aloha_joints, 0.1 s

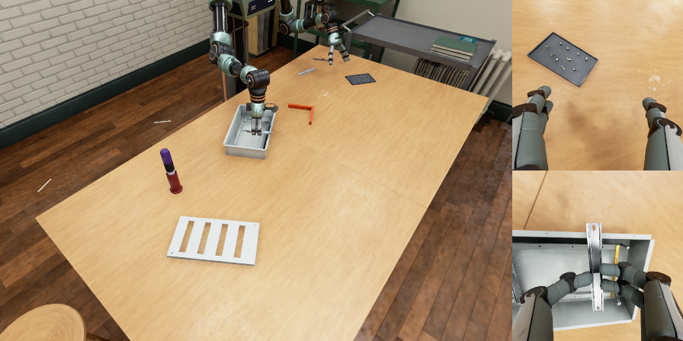R joints 34 36 62 25 -95 38, 557 -553 79, 7 -11 -99, 57 -81 13, 7, tips 0 -14 130, 12 10 131, -12 10 131. L joints -3 12 121 23 -81 92, 507 222 94, 56 -23 -80, -17 -97 17, 126, tips 0 75 145, 12 -74 147, -12 -74 147. Torso joints 691. Base. Camera 1202 -1305 877, -45 52 -72, 76 65 -1
[-0.057, 0.209, 2.107, 0.399, -1.414, 1.600, 1.00, 0.000, 0.075, 0.145, 0.012, -0.074, 0.147, -0.012, -0.074, 0.147, 0.589, 0.626, 1.090, 0.432, -1.652, 0.667, 0.06, 0.000, -0.014, 0.130, 0.012, 0.010, 0.131, -0.012, 0.010, 0.131, 0.691, 0.000, 0.000, 0.000]

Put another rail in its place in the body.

[-0.056, 0.209, 2.106, 0.399, -1.414, 1.599, 1.00, 0.000, 0.075, 0.145, 0.012, -0.074, 0.147, -0.012, -0.074, 0.147, 0.552, 0.670, 1.090, 0.465, -1.616, 0.700, 0.00, 0.000, -0.010, 0.127, 0.012, 0.007, 0.129, -0.012, 0.006, 0.129, 0.691, 0.000, 0.000, 0.000]
